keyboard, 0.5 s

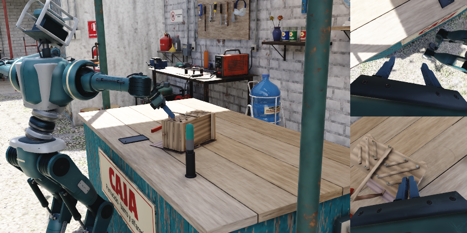R -29 419 1719, 63 78 0, 1 0 -100, 6. L -658 326 2193, 33 94 -9, -26 0 -96, 69. Base. Camera 599, -1 24 97, 100 3 0

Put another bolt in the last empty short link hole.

R> f6 x6
